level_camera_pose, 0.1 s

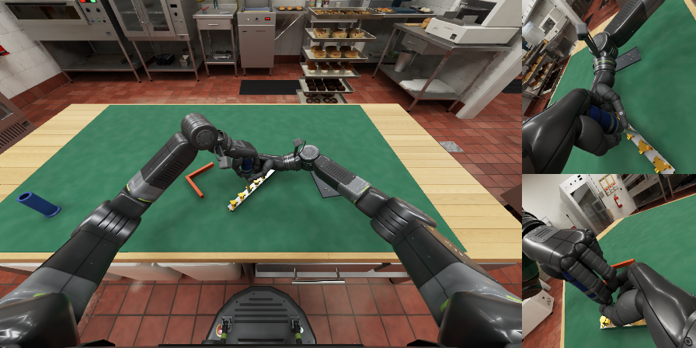R -46 469 389, -72 31 -61, -65 0 76, 5, tips 15 32 124, 15 61 125, 7 44 68, -10 40 60, -21 40 54. L -48 443 389, 0 100 3, -87 1 -50, 24, tips 17 -26 124, 24 -66 125, 6 -65 125, -10 -43 56, -22 -42 50. Base. Head 0 46. Camera 588, 0 76 65, 100 0 0
R489617347428531439435500576005t500500500i500500500m500500500r500500500l500500500 L488611347500600503413501450024t500500500i500500500m500500500r500500500l500500500 B500500500 E500500

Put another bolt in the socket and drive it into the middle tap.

R489617347428531439435500576000t504533485i506470485m500500497r500501498l500501498 L488611347500600503413501450010t501466486i497517494m500515493r500501500
